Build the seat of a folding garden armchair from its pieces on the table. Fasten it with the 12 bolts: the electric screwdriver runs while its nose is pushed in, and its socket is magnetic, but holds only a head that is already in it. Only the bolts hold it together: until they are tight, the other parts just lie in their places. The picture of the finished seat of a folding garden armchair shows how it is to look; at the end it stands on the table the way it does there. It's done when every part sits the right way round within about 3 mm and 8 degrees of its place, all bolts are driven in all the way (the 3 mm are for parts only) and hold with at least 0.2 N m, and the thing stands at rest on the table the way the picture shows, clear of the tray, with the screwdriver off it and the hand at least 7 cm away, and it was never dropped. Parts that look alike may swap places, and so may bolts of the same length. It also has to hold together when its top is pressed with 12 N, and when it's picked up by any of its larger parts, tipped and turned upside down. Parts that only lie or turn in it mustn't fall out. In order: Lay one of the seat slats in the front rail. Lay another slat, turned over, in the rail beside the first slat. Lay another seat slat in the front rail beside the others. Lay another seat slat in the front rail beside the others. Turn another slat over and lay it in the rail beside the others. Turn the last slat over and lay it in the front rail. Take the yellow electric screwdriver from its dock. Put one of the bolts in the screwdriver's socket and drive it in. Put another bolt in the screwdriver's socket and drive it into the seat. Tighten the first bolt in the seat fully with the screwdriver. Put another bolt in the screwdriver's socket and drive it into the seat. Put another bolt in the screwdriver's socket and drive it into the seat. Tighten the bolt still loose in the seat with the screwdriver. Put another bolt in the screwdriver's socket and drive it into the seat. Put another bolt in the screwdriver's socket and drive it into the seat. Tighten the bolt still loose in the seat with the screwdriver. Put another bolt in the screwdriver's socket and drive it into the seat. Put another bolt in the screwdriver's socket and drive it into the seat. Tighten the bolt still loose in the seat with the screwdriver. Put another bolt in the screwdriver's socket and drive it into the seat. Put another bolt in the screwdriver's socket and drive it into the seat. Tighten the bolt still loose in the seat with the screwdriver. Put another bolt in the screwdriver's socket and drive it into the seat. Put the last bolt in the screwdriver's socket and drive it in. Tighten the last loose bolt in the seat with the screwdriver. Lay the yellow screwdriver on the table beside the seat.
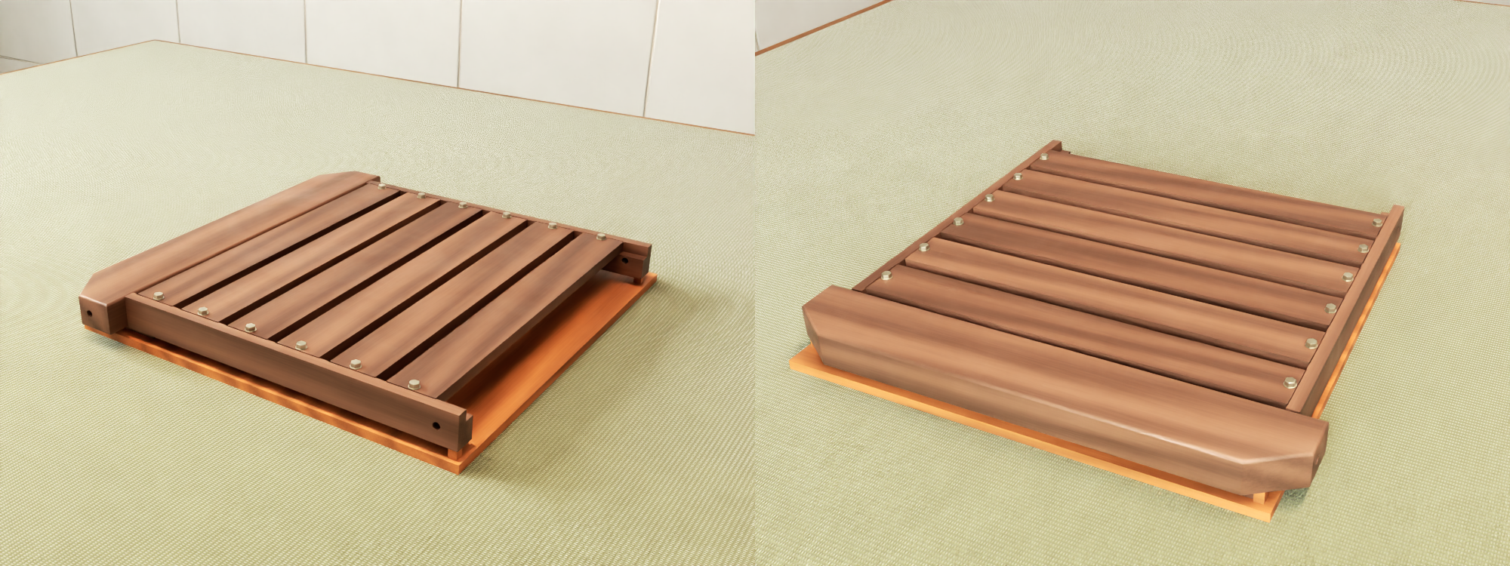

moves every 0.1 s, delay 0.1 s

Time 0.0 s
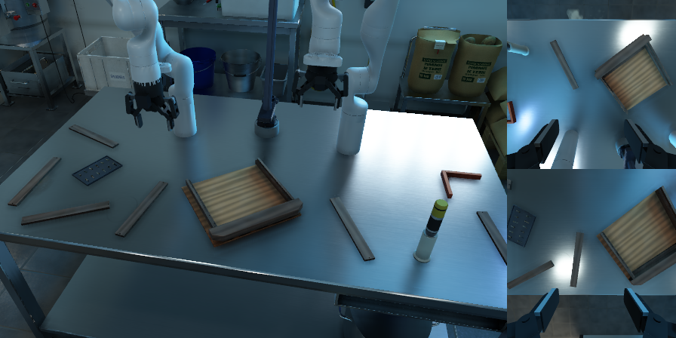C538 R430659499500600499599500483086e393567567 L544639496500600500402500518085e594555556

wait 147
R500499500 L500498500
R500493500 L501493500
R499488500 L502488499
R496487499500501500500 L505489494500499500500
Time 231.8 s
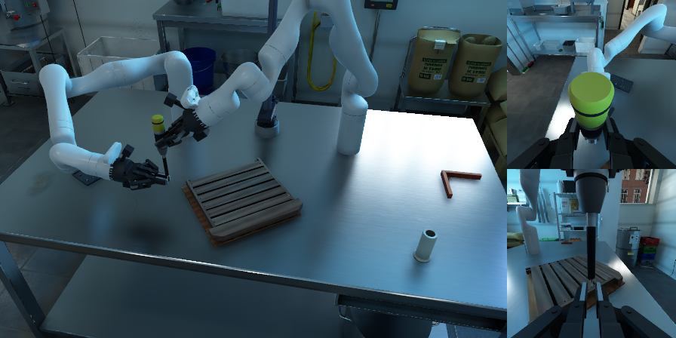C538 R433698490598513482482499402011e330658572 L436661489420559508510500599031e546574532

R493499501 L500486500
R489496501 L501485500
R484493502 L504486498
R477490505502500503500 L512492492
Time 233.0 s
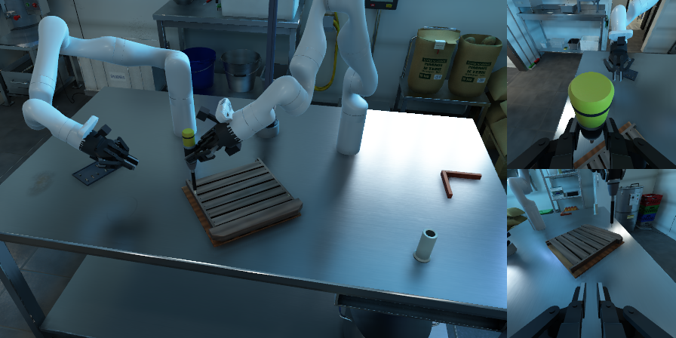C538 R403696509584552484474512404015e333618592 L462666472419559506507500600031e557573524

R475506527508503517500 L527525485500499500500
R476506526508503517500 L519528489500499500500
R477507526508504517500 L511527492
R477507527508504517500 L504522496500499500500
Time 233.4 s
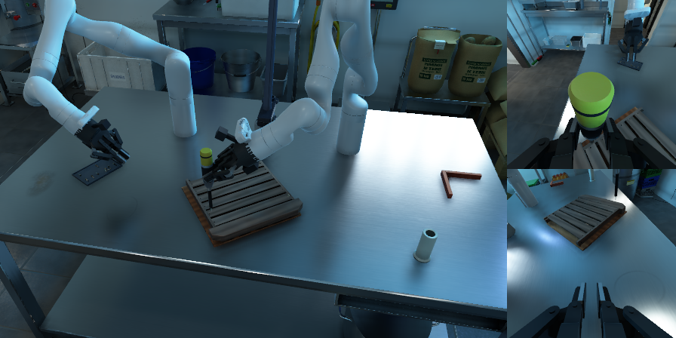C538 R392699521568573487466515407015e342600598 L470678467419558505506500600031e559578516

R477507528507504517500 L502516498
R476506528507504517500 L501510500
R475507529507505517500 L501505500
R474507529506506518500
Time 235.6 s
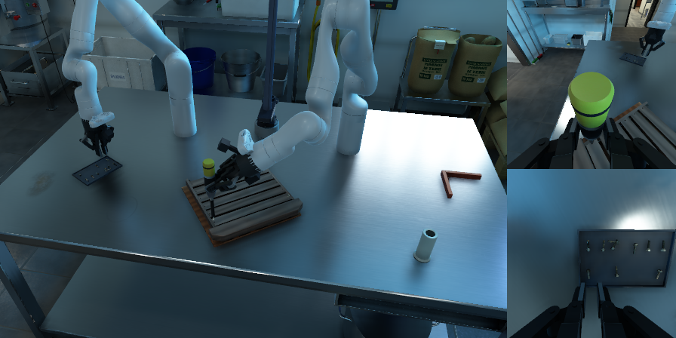C538 R360721557499600500439500421015e372571593 L471683467419559504506500600031e559580514

hold
hold
hold
hold
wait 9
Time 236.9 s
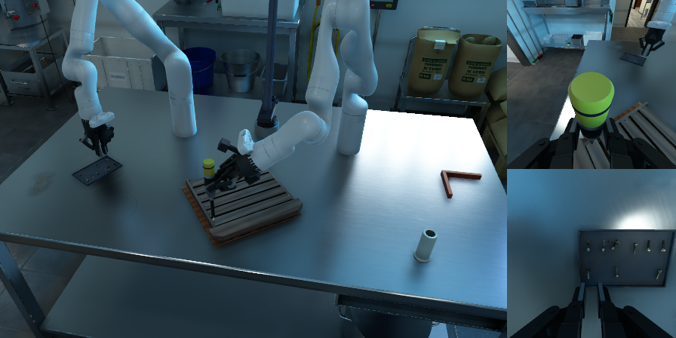C538 R360721557499600500439500421015e372571593 L471683467419559504506500600031e559580514

hold
hold
hold
hold
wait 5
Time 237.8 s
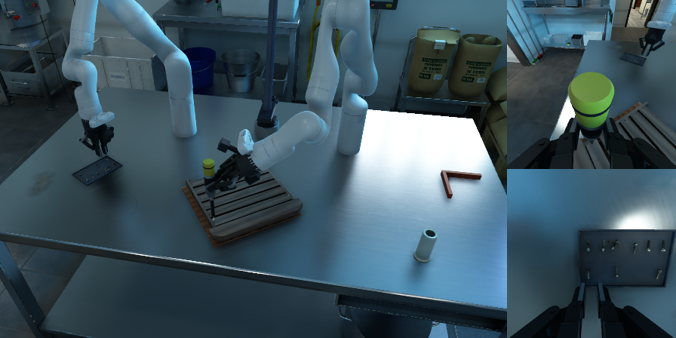C538 R360721557499600500439500421015e372571593 L471683467419559504506500600031e559580514

hold
hold
hold
hold
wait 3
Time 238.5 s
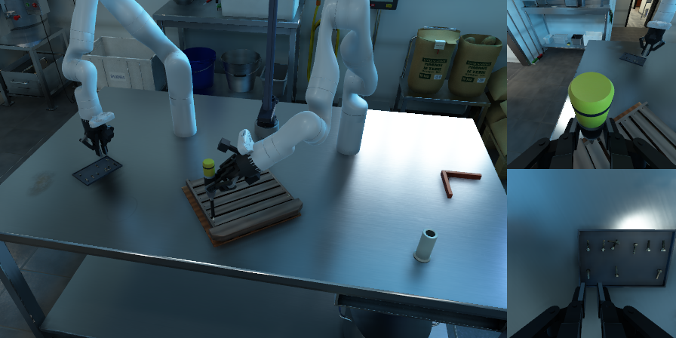C538 R360721557499600500439500421015e372571593 L471683467419559504506500600031e559580514

hold
hold
hold
hold
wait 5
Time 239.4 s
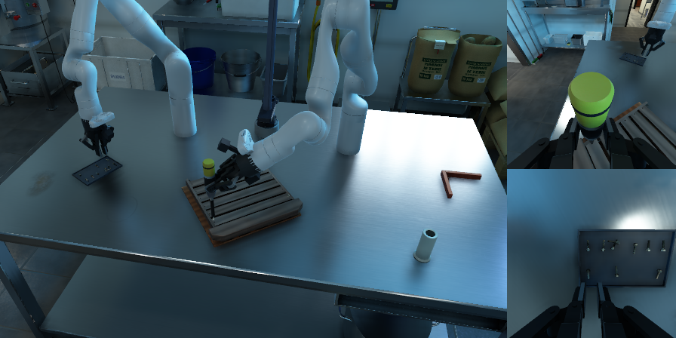C538 R360721557499600500439500421015e372571593 L471683467419559504506500600031e559580514

hold
hold
hold
hold
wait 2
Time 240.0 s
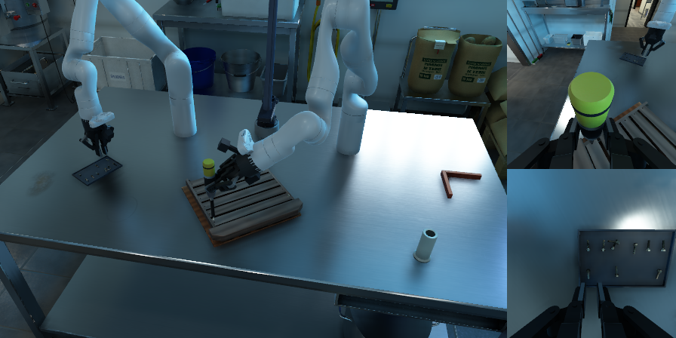C538 R360721557499600500439500421015e372571593 L471683467419559504506500600031e559580514

hold
R501501500 L500500500
R502503499 L501502501
R503505498 L501504501
R502506498 L502504501
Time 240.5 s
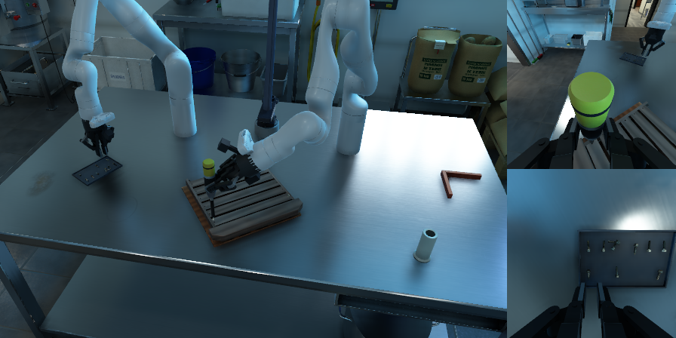C538 R360722557499600500439500421015e371571592 L471684467419559504506501600031e559580513

R502507498 L501503500
R501507499 L501503500
R500505499 L500503500
R500503499 L500502500
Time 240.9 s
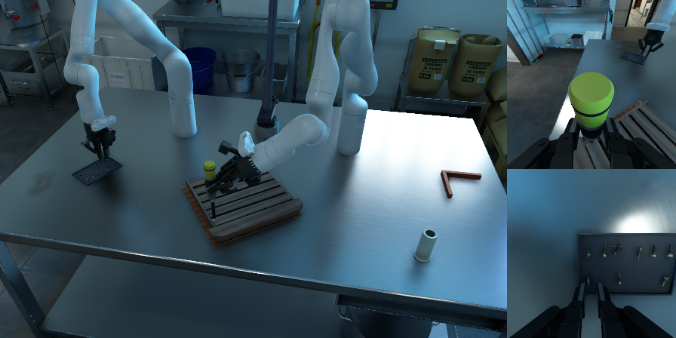C538 R361724556499600500439500421015e370573589 L471685467419559504506500600031e559581513

R501502499 L500501500
R501502500 L500500501
L499500500
R500500500500501500494 L499500499
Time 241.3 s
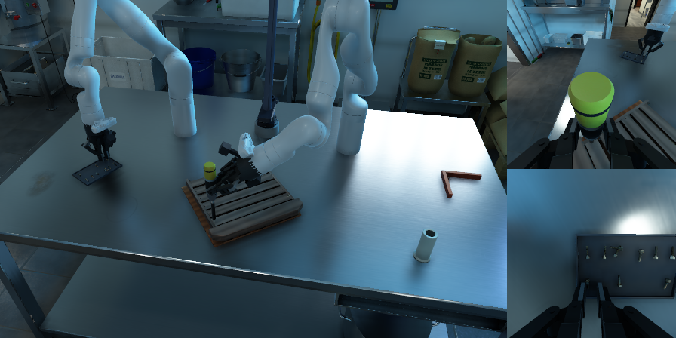C538 R361725556499600500439500421015e369573588 L471686467419559504506500600031e559581512

L500500498
R500500500500500500500
L502500499
R500501500 L502500501
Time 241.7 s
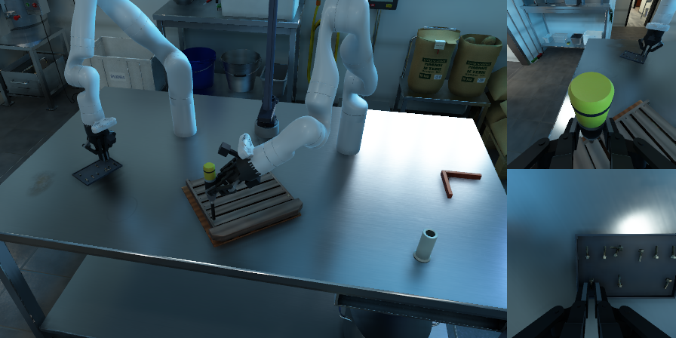C538 R361725556499600500438500421008e369573588 L471686467419559504506500600031e558582512

R500502500 L501500502
R499503500 L500500503
R499503500 L499499501
R499502500 L499499500
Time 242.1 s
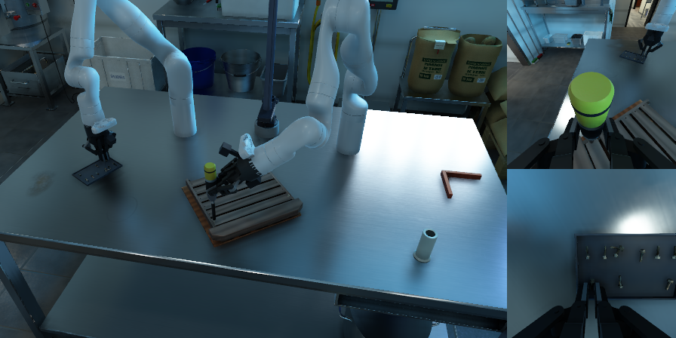C538 R361726556500600500438500421008e369574588 L472687467419558504505501600031e559581512

R500502500 L499499498
R500502500500500500495 L500500497
L501501498
L502501500
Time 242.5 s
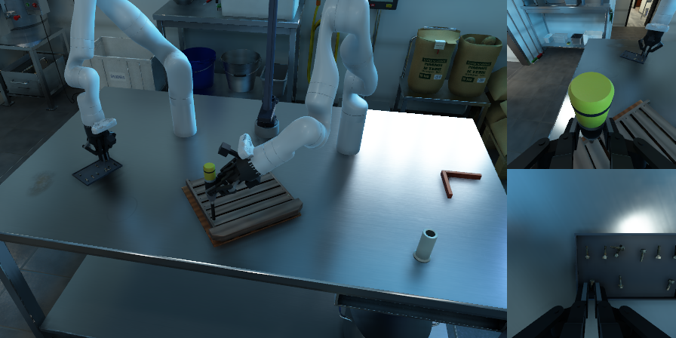C538 R361726556499600501438500421008e369574588 L471687467419559504506500600031e558582512

hold
L500500502
L499499501
L499499501
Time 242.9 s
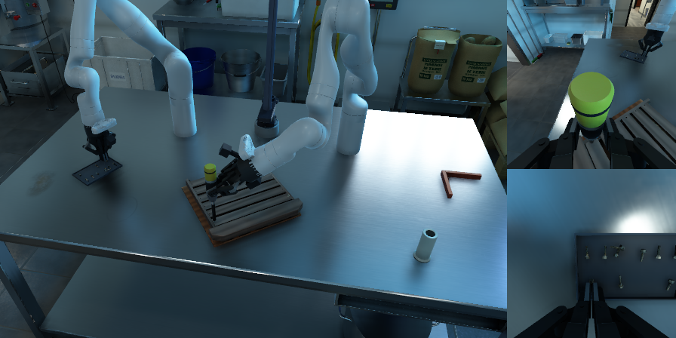C538 R361726556500600500438500421002e369574588 L472687467419559504506500600031e559582512

hold
hold
hold
hold
